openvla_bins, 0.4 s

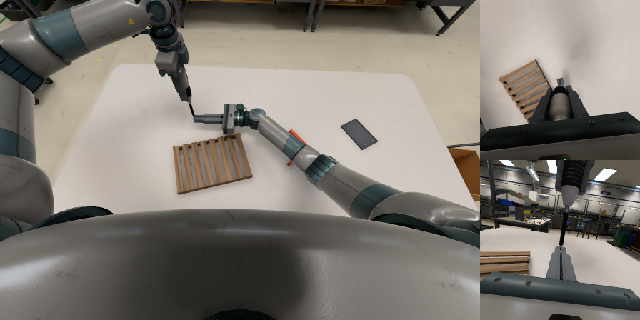R -186 -178 754, -100 -2 8, 5 -91 42, 2. L -195 -240 622, 0 42 91, 6 -91 42, 36. Base. Camera 706, 0 -42 -91

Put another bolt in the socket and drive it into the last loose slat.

128 128 128 129 128 128 9 128 132 135 128 128 128 1 128 128 128
